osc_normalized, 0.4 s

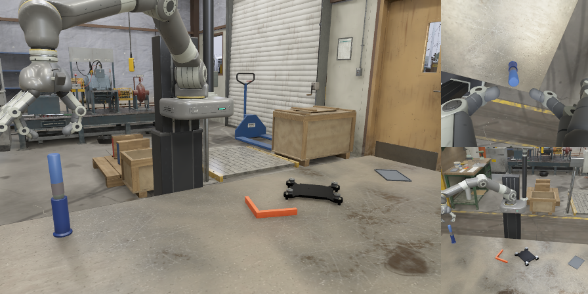R 429 -584 276, 1 -2 -100, 20 -98 2, 56, tips 0 -40 164, 30 125 157, 0 39 167, -30 124 157. Base. Camera 1335 -644 426, -83 52 -22, 53 85 0

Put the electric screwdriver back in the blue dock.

[0.000, 0.001, 0.021, 0.000, 0.000, 0.000, 0.19, 0.000, -0.013, 0.008, 0.000, 0.000, 0.000, 0.000, 0.000, 0.000, 0.000, 0.000, 0.000, 0.000, 0.000, 0.000]
